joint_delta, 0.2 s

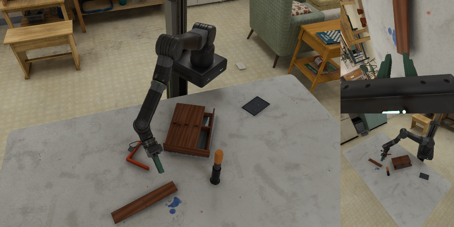R joints 74 76 45 65 46 -6, 387 -695 93, 75 -23 -62, -57 25 -79, 24. Torso joints 543. Base. Camera 926 -1146 1172, -50 49 -71, 72 69 -3

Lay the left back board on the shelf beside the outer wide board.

R507533467544499437500 B500500500
